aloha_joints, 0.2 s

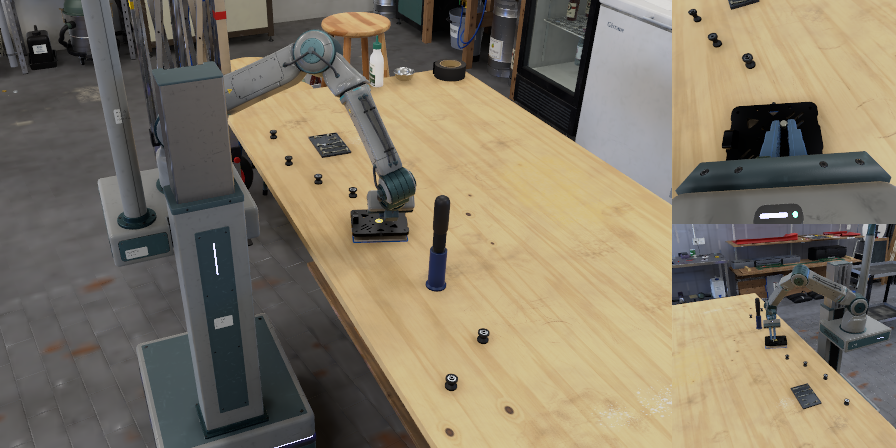R joints 109 58 -32 94 66 79 -157, -156 -455 50, 65 -19 -73, -30 -95 -2, 11. Torso joints 496. Base. Camera -1564 210 1006, 79 -30 -54, -36 -93 -1
[1.907, 1.012, -0.553, 1.643, 1.149, 1.387, -2.738, 0.10, 0.496, 0.000, 0.000, 0.000]

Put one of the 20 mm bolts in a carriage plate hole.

[1.906, 1.012, -0.552, 1.646, 1.152, 1.383, -2.741, 0.00, 0.496, 0.000, 0.000, 0.000]
